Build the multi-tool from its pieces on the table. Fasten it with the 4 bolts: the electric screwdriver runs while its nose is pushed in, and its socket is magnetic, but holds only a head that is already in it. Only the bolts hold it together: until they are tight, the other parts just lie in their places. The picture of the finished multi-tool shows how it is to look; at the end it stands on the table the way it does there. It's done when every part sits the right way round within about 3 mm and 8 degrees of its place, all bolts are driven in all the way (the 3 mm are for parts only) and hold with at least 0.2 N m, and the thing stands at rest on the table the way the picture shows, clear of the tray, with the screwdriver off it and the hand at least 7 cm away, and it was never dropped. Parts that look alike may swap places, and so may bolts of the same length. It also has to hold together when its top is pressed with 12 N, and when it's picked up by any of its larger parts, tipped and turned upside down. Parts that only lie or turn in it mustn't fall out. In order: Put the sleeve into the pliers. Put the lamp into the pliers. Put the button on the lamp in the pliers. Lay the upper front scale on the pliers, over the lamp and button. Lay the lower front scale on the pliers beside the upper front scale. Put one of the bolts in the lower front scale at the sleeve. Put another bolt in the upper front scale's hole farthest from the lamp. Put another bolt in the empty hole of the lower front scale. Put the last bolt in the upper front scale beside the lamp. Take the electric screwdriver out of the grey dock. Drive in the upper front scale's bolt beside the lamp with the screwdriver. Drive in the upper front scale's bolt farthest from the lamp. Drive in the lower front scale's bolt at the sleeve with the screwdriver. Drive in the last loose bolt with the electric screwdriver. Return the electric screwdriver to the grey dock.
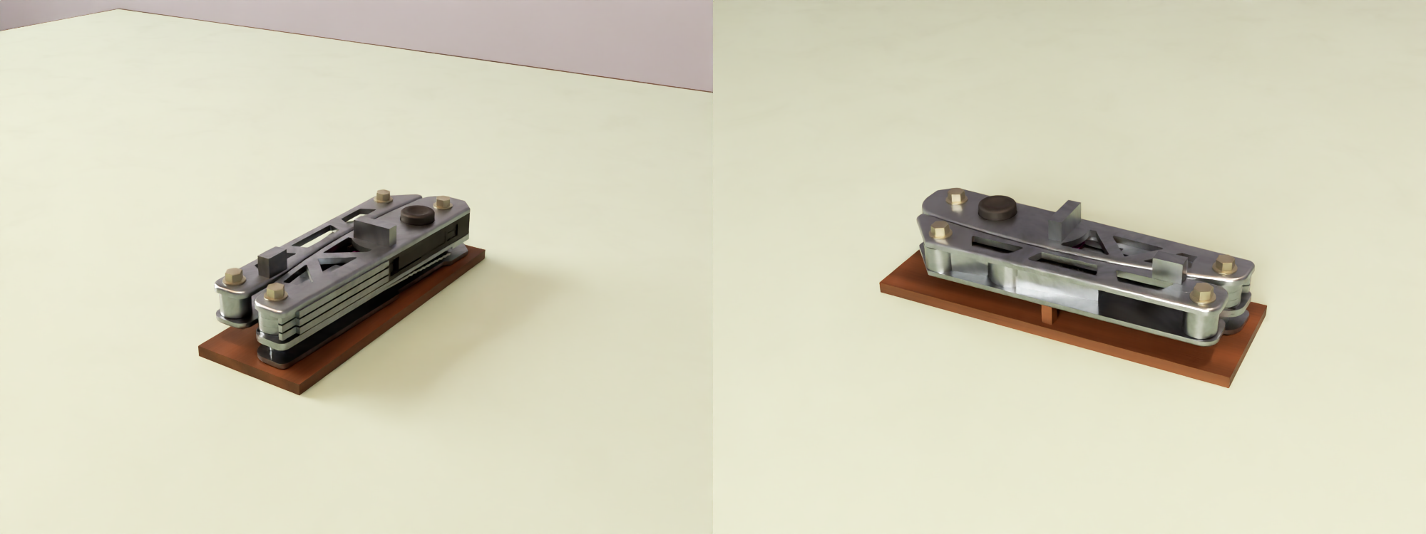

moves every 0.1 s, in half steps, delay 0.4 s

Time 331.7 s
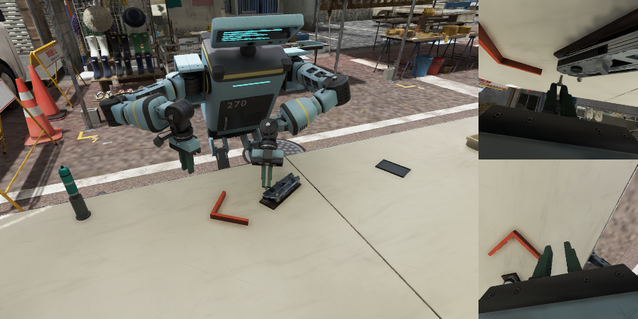C531 R449632449500600500425499566024e383588486 L518644439491563423599501489008e590582508

L500508500
L500506500
L500504500
L500504500
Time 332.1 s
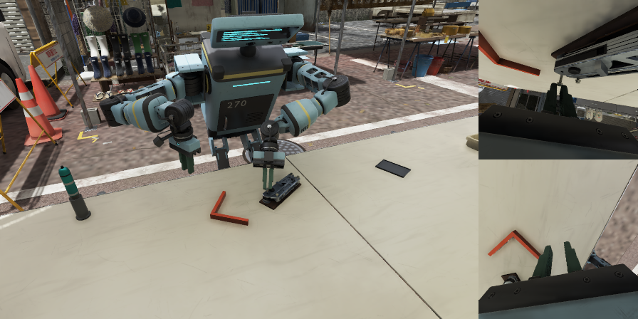C531 R449632449499600500425499566024e383588486 L518646438490563423599501489008e590583508

L498502499
L500502497
L501502498494500501500
L500500500489500501500
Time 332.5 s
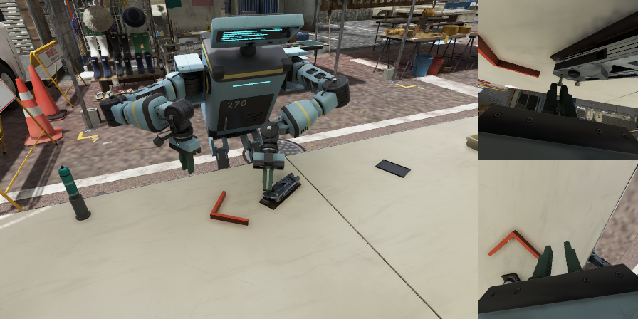C531 R449632449499600500425499566024e383588486 L518647438490563423599501489008e590584508

L500500503480500502500
L502498504472500503500
L502498504469500503500
L499498504469500503500
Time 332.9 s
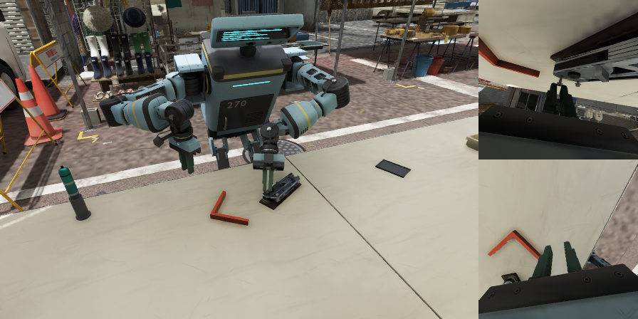C531 R449632449500600500425499566024e383588486 L518647437490560420599501489008e590585508

L501498506471500505500
L499498507472500506500
L499502504476500504500
L499506504482500501500
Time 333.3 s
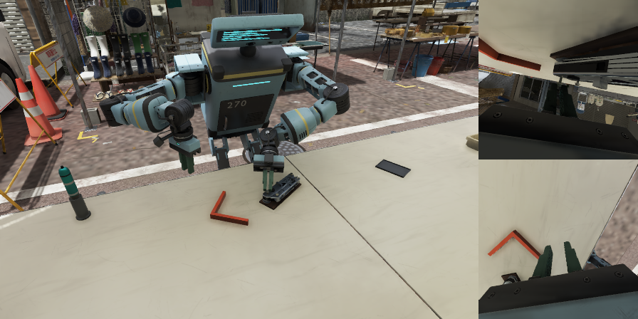C531 R449632449500600500425499566024e383588486 L519647438489541409599501489008e592593510

L499506502e496510499
L500506500497500500500
L500504500
hold
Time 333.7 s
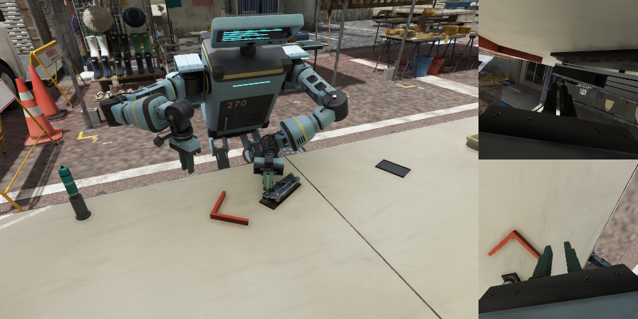C531 R449632449499600500425499566024e383588486 L519647440488524404599501488008e592600512

hold
hold
hold
L500500500500500500514
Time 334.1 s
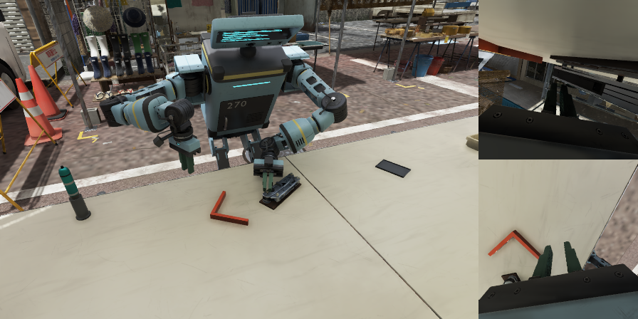C531 R449632449500600500425499566024e383588486 L519648440488523403599501488008e592601511

L500500500500500500506
hold
hold
hold
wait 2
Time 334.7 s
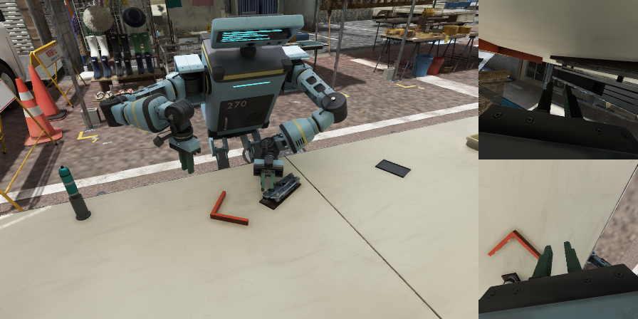C531 R449632449499600500425499566024e383588486 L519648440488523403599501488014e592601511

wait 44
L500498500
R497486500 L502484501
R491468498 L503468503
R472454493 L521462512507490495500
R449448487500500500505 L547464525516480487504e517454498
R428450484 L570470538525472479500
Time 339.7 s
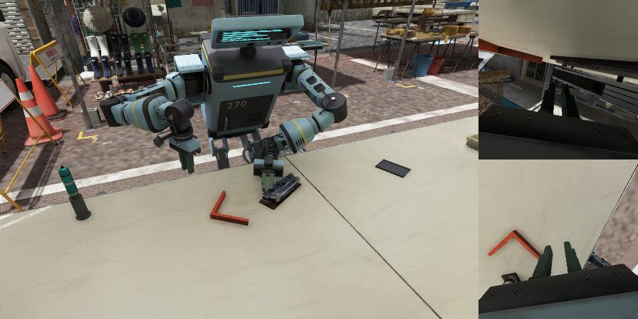C531 R449631449499600501425499566024e383588486 L519647440488523403599501488014e592600511

R415456481500500500503 L588478547530466475500
R408460477 L596486553536466478500
R406464473500500500505 L599490556540468478500e534454515
R404468472 L599492559543472481500
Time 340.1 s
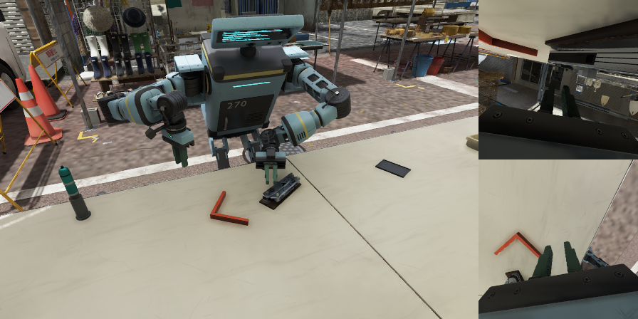C531 R441621447500600500425500566029e379584491 L526639444499531405600496498018e596591511

R402472472499500502505 L598492563544476487504
R400474474 L597494565547480492500
R400474474499502502503 L597494565547482496503
R401478477 L596494566546486501500
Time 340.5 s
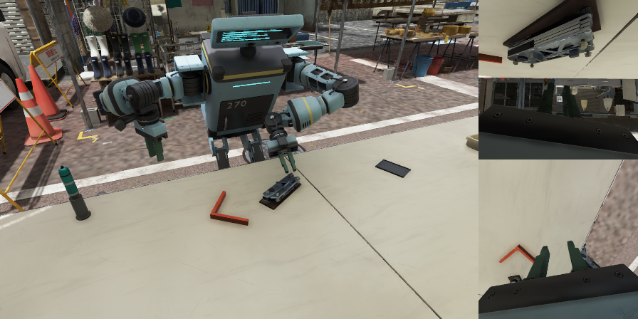C531 R421613442500600501425500566036e373581498 L546636456527553420596477517018e604582515

R398482477 L591494568547492505500
R398484474 L589494568545496511500
R399486473 L588496566543500514500e568482588
R400490474e510490485 L587496564541506520500
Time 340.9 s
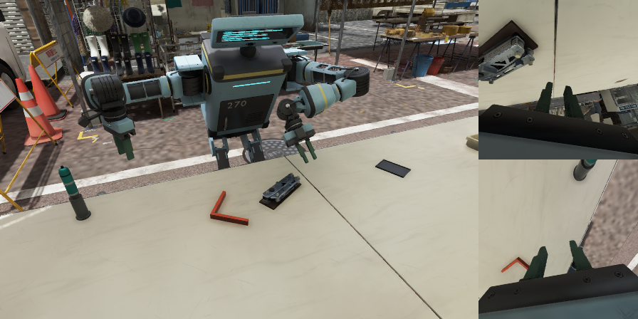C531 R399607436500600500426500567044e370579503 L567635470540574446592466520023e618576526

R402490475 L582494563537508524504
R412494478 L579494561533510526500
R428500481 L576498558529514528500
R450502483 L563496546520514526497
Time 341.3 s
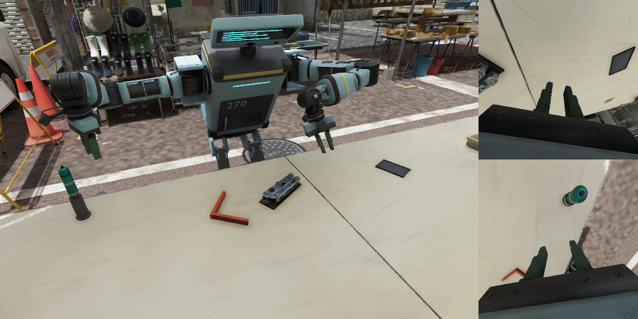C531 R376604431501600501426500567044e371578501 L587634484533591474594468510023e633571545

R467506487 L551496536514512521500
R483506492 L538496526510510516500
R494504498 L527498517507508511500
L515500510503504505500
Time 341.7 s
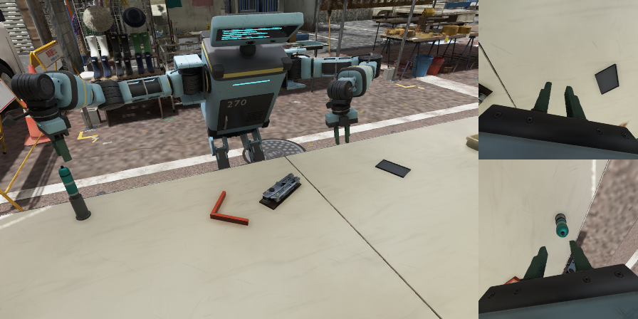C531 R359602427501600501426500567044e375577496 L603632498512599494599488496025e642573566

hold
R501500498
L498500499500500500500
hold
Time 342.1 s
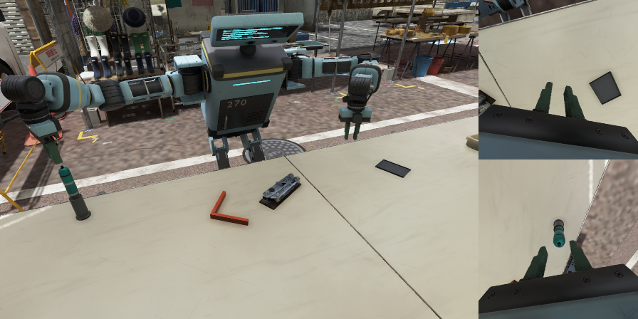C531 R355603426500600500426500567044e375577495 L611632503501600499599499489024e643574573

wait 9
R500500500500500500503
R502506501
R505512507
R507518508501500498495
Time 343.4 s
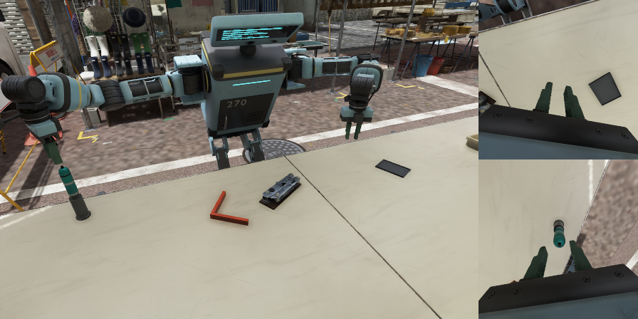C531 R355603426500600500426500567044e375577495 L611632503500600500599500489024e643574573

R507524508
R505534504500500500500
R502542504
R500548500
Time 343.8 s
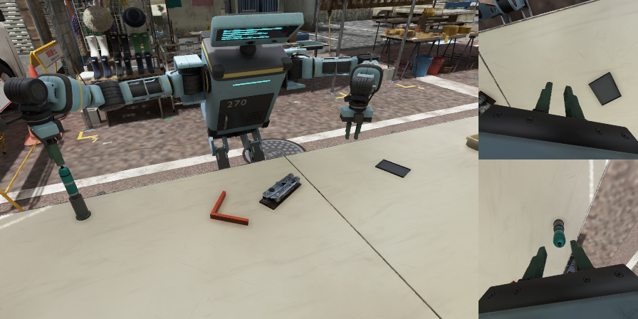C531 R356606427500600501426500567042e374578497 L611632503500600500599500488024e643574573

R498550499
R498548499
R500542500
R499534502
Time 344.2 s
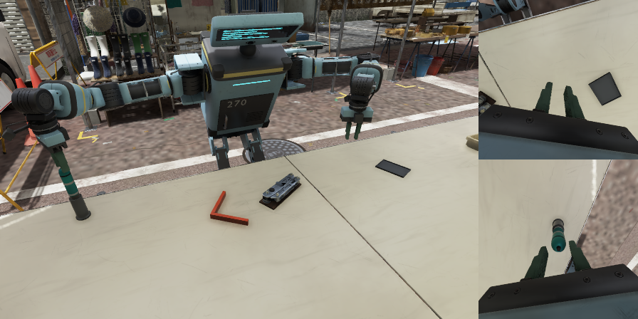C531 R357615427500600501426499567042e371580500 L611632503500600500599500488024e643574573

R499524502
R500516500
R500512500
hold
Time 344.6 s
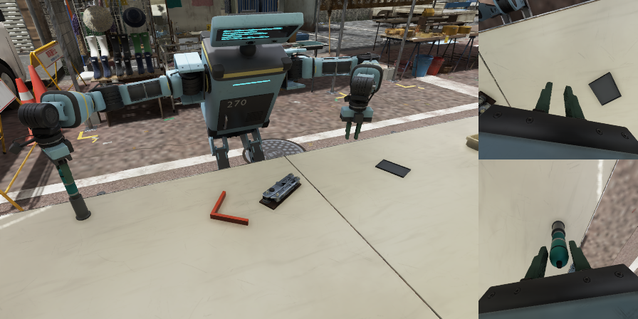C531 R357624427500600501426499567042e370581502 L611632503500600500599500489024e643574573

R500502500
R500500500500500500460
R500500500500500500460
R500500500500500500464
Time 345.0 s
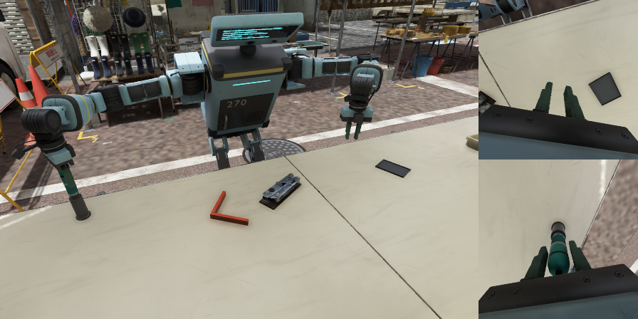C531 R357627427500600501426500567042e370582503 L611632503500600500599500489024e643574573

hold
hold
hold
hold
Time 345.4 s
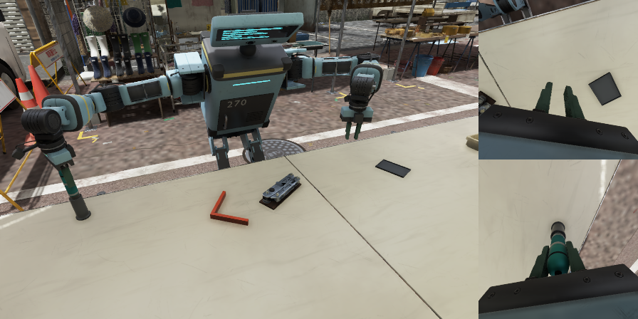C531 R357627427500600501426499567031e370582503 L611632503500600500599500489024e643574573

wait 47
R500498500
R500486500
R501468498
R501446498
R502428501
R503410500
R511404499
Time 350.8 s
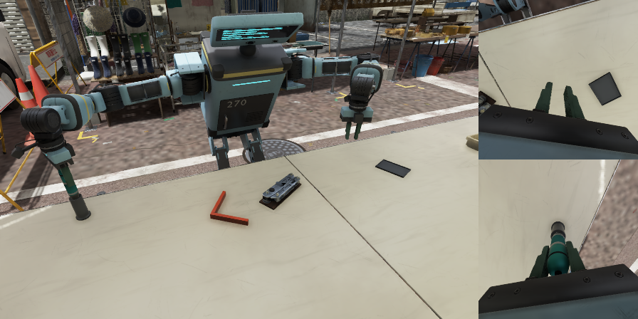C531 R357624427500600501426500567031e370581502 L611632503500600500599500489024e643574573

R546432503
R582468507e494494508
R603490508
R609496508
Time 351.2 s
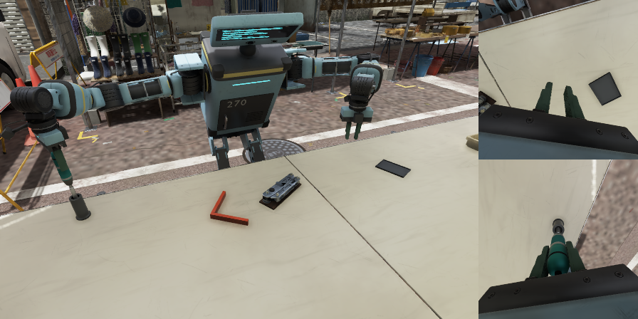C531 R358606427500600501426500567031e373578497 L611632503500600500599500489024e643574573

R612500508
R610500506e507502488
R607502507
R603502508
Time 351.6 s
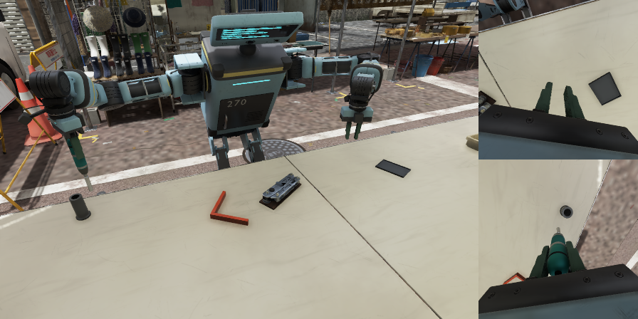C531 R378601429499600500426499567031e372578499 L611632503500600500599500489024e643574573

R606502508
R608500509e526502467
R609500508
R606500508e534494463
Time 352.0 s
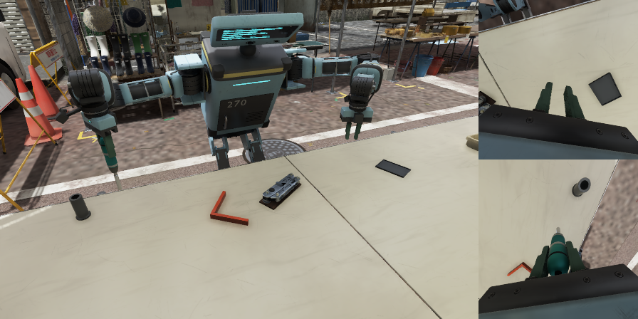C531 R401602430499600500426499567031e375579495 L611632503500600500599500489024e643574573

R608502509e534482463
R609502511e536472465
R607504511e543476463
R605502510e547472463
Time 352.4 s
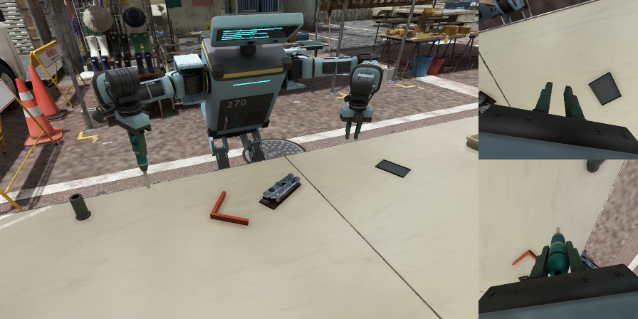C531 R425602432499600500426499567031e382580487 L611632503500600500599500489024e643574573

R605510510
R606506505e564486459
R609506505e567476461 Le500504500
R607504507
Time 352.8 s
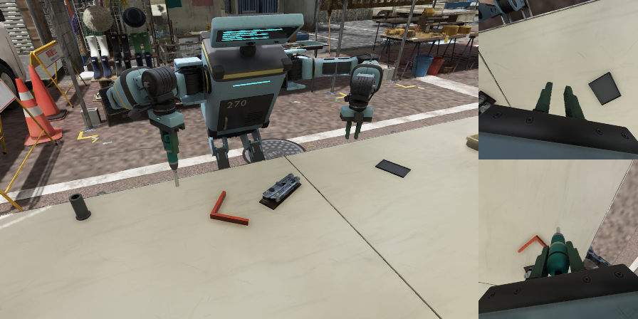C531 R448603434500600500426500567031e391574479 L611631503500600500599500489024e643574573

R605506510e576490466
R603502508
R603508508
R605512507
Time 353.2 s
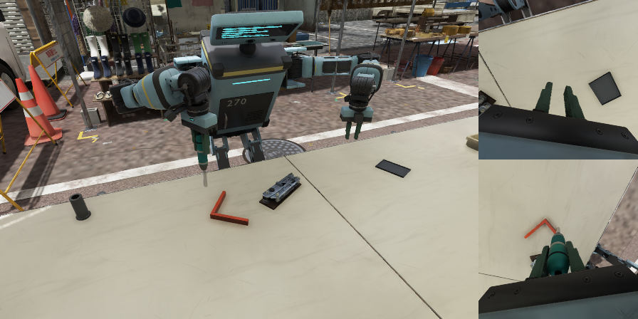C531 R472605435499600500426499567031e406571470 L611632503500600500599500489024e643574573

R603512506e588496483
R597514506
R583514505
R566518504
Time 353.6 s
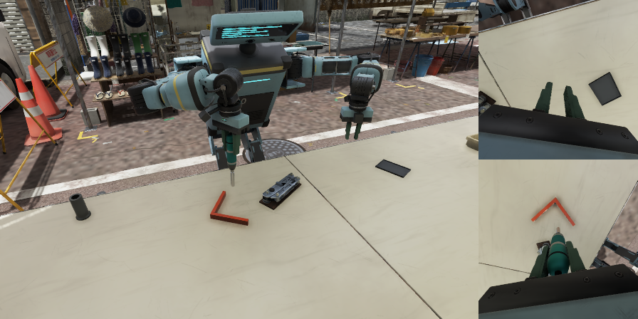C531 R495607437500600500426499567031e425570464 L611632503500600500599500489024e643574573

R544518502 L500500500
R523516503
R509508502
hold
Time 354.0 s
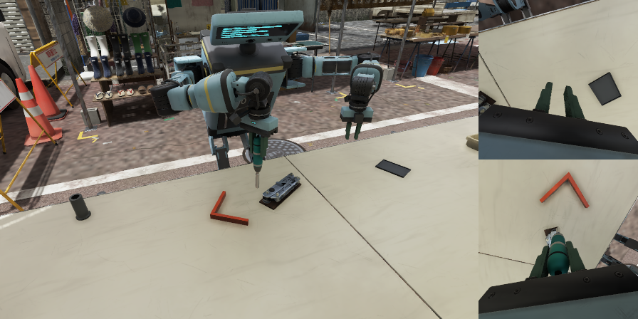C531 R514611438500600500426499567031e442570463 L611632503500600500599500489024e643574573

R500498500
hold
hold
hold
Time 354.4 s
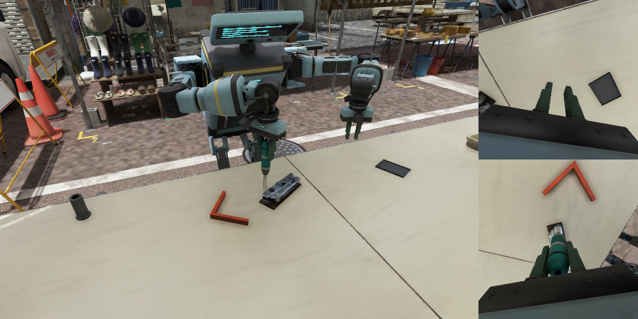C531 R517613439500600500426500567031e445572463 L611632503500600500599500489024e643574573

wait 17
R502500501
R505500504
R506502505
R508504509
R508506509
R507506508
R505506504
R502504501
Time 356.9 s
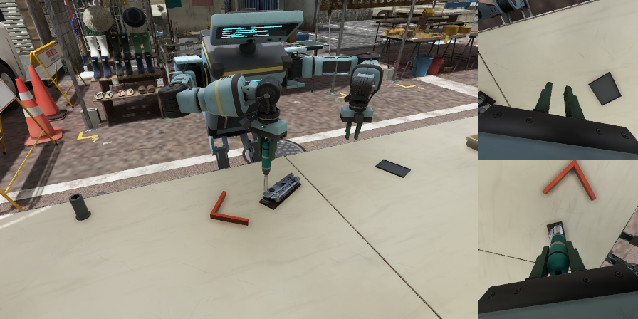C531 R518614439500600500426500567031e445572463 L611632503500600500599500489024e643574573

R500504500
hold
hold
hold
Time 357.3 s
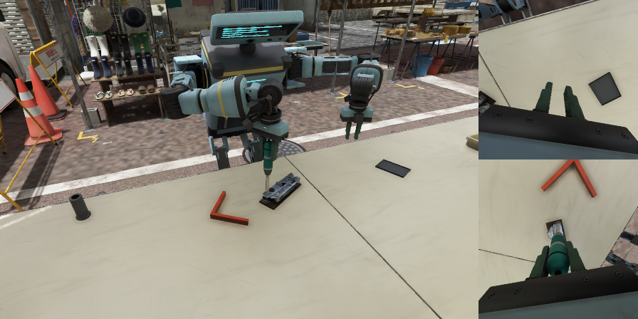C531 R519616441500600500426500567031e446573463 L611632503500600500599500489024e643574573

hold
hold
R500500500
R500506500
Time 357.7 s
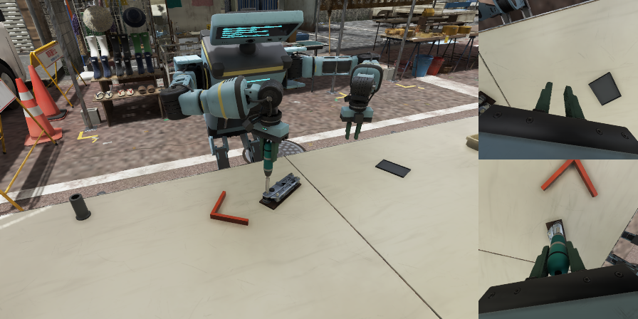C531 R519616441500600500426500567031e446573463 L611632503500600500599500489024e643574573

R500512500
R500514500
R500512500
R499512502
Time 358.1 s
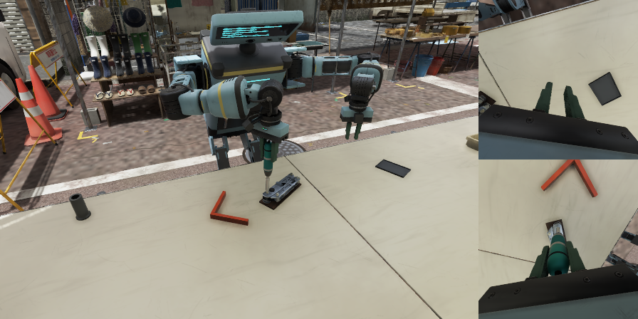C531 R519616441500600500426500567031e446573463 L611632503500600500599500489024e643574573

R497512500
R497514500
hold
hold
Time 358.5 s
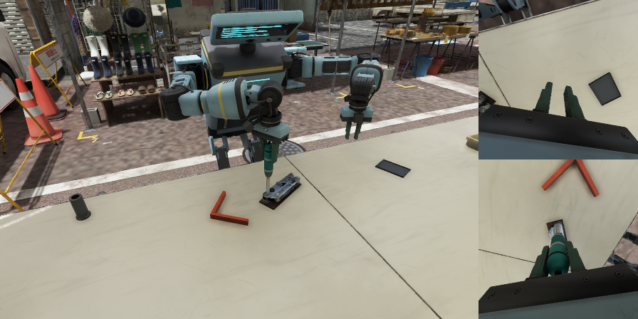C531 R519617441500600499426501567031e446574462 L611632503500600500599500489024e643574573

R499514502
hold
hold
R499516502
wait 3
R497514500
hold
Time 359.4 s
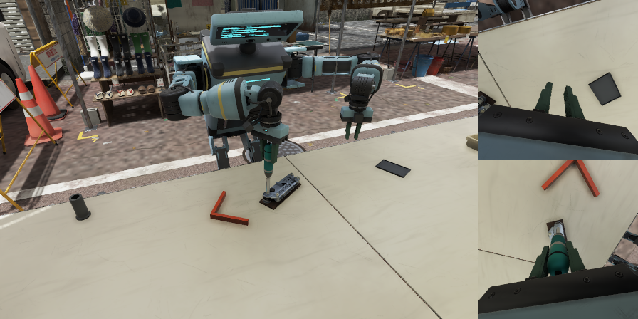C531 R519617441501600499426501567031e446574462 L611632503500600500599500489024e643574573

hold
hold
hold
hold
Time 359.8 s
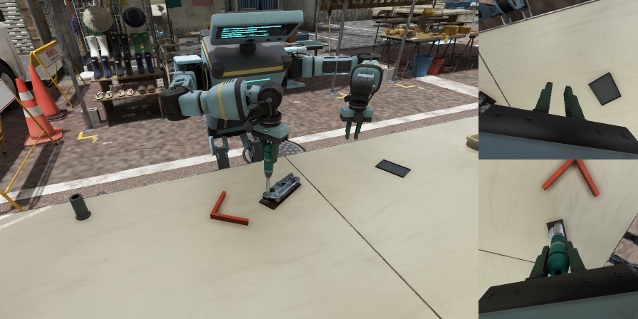C531 R519617441501600499426501567031e446574462 L611632503500600500599500489024e643574573

hold
R499510502
R499506502
R499502502
R499500502
hold
R497502503
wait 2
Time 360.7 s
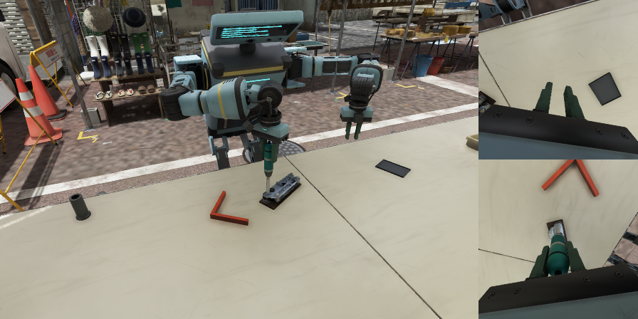C531 R519617441501600499426501567031e446574463 L611632503500600500599500489024e643574573

hold
hold
hold
hold
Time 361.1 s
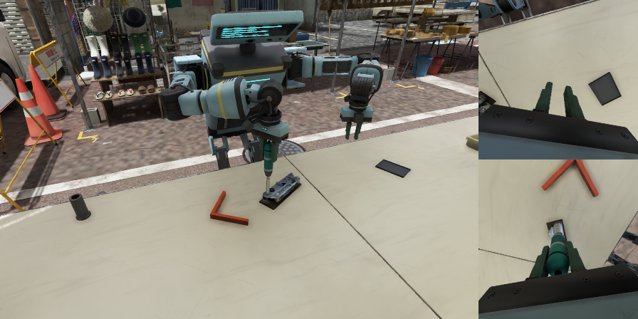C531 R519616441501600499426501567031e446574462 L611632503500600500599500489024e643574573

R499506502
R499510502
R499512502
hold
R497512500
hold
R499512502
R499512502
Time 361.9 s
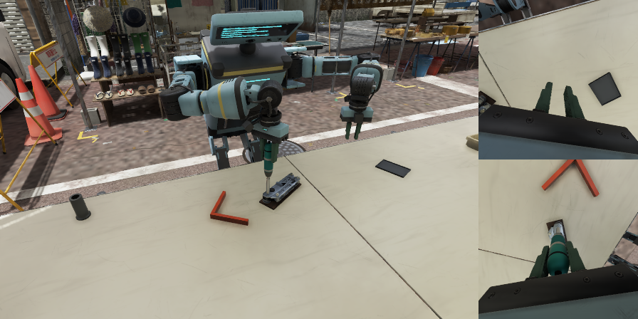C531 R519617441501600499426501567031e446574462 L611632503500600500599500489024e643574573

R499514502
hold
hold
R499516502
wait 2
R497514500
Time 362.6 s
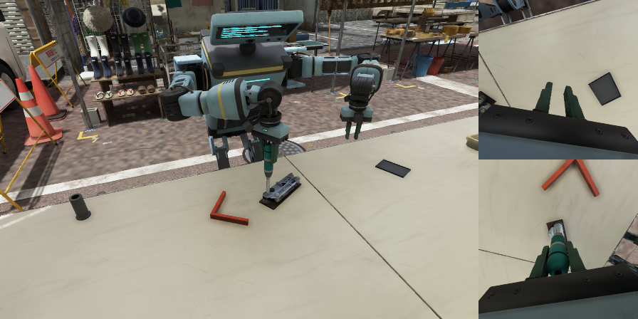C531 R519617441501600499426501567031e446574462 L611632503500600500599500489024e643574573

hold
hold
hold
R499516502
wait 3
Re523600506
hold
R496510499
R498494499e498500499
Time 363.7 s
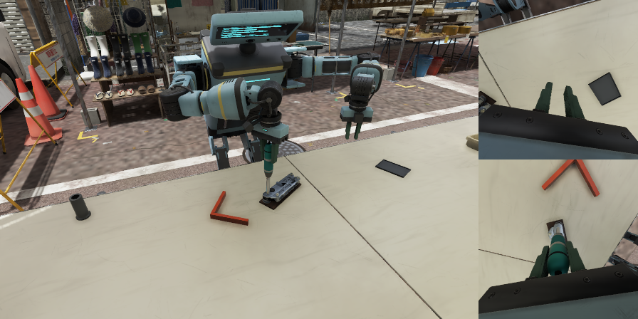C531 R519617441501600499426501567031e446574462 L611632503500600500599500489024e643574573

R498484499e495476496
R495476493e493466497
R492472491e491462498
R490488490
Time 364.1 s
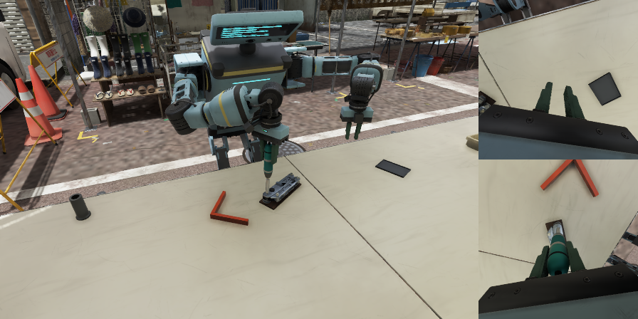C531 R519618441500600500426500567031e449585463 L611632503500600500599500489024e643574573

R492500491e492488501
hold
hold
hold
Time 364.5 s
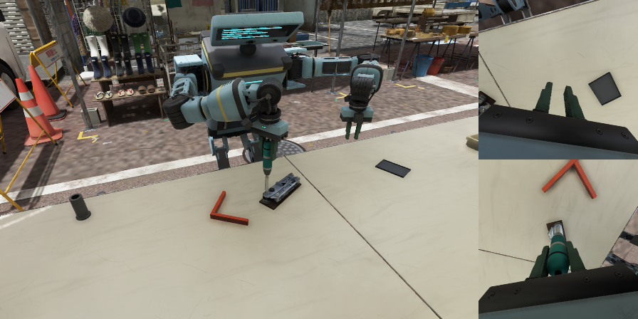C531 R518614440500600500426500567031e447579462 L611631503500600500599500489024e643574573

hold
hold
hold
hold
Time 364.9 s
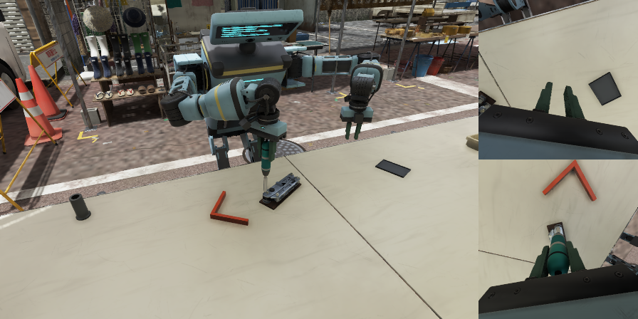C531 R517614439500600500426500567031e446579463 L611632503500600500599500488024e643573573

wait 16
R503500503e498492499
R505500507
R507502508e500488500
R508500509
R507504508
R505504507
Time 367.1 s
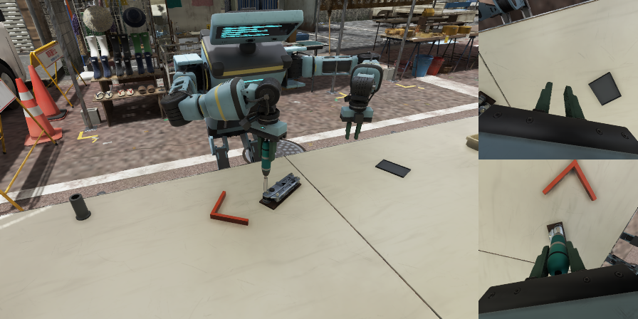C531 R517615439500600500426500567031e446578462 L611632503500600500599500488024e643574573

R503502503
R500502500
hold
R500500500
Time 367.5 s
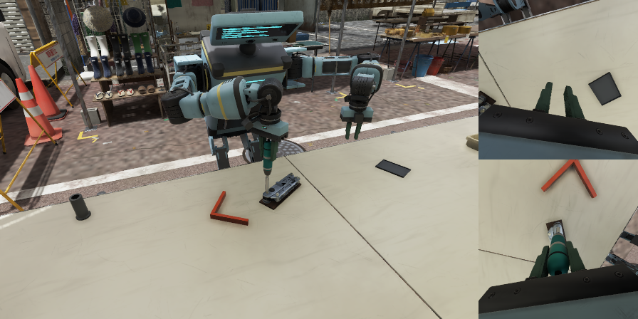C531 R519615441500600500426500567031e447577462 L611632503500600500599500489024e643574573

hold
hold
hold
R500502500
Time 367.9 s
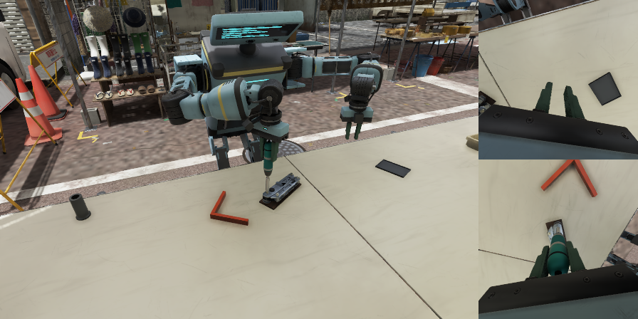C531 R519616441500600500426500567031e447577462 L611632503500600500599500489024e643574573

R500506500
R500510500
R499512502
R500514500
R500514500
hold
